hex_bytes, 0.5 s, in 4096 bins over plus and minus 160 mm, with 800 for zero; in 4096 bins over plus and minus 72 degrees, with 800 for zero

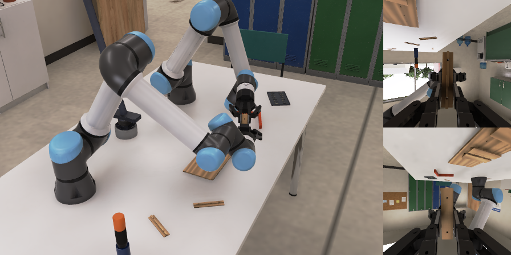R 187 838 1358, 12 19 97, -99 2 12, 22. L 192 820 1410, -12 19 -98, 99 0 -12, 22. Camera 1013, -1 52 85, 100 2 0

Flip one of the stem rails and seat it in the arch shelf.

800800800800800800CD5800800800800800800CD9
